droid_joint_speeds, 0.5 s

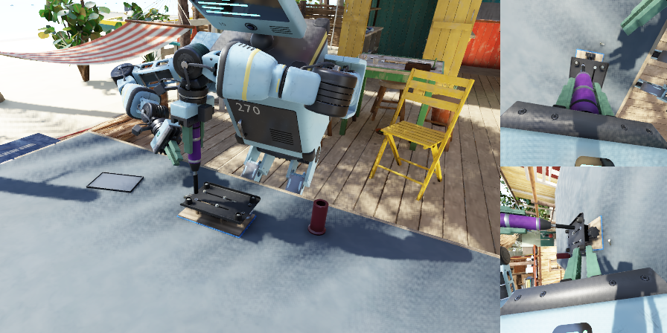R joints 85 72 -79 139 43 -18 -90, 422 -126 108, 46 79 -40, 18 -53 -83, 11. L joints 132 13 -85 88 101 -95 -14, 502 2 217, 0 -5 -100, -100 0 0, 33. Torso joints 344. Base. Camera 1107 476 566, -78 -40 -47, -47 88 4

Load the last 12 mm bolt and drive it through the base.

[-0.04, 0.00, 0.12, 0.00, 0.26, -0.12, 0.48, 0.90, 0.00, 0.00, 0.00, 0.00, 0.00, 0.00, 0.00, 1.00, 0.000, 0.000, 0.000, 0.000]
